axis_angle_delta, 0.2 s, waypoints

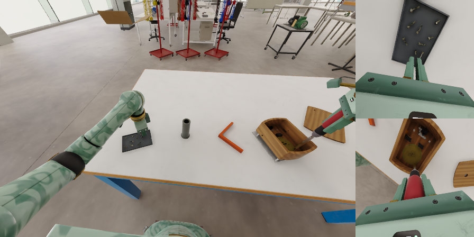R 492 -505 967, 0 0 -100, 87 -50 0, 35. L 515 216 796, 0 1 -100, 86 51 0, 7. Base. Head 6 48. Camera 176 7 1298, 67 6 -74, 10 -100 0

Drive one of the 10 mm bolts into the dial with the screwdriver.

right position: -0.1 0.2 0.2; gripper: 2.5
left position: 0.0 0.0 0.0; gripper: 0.8
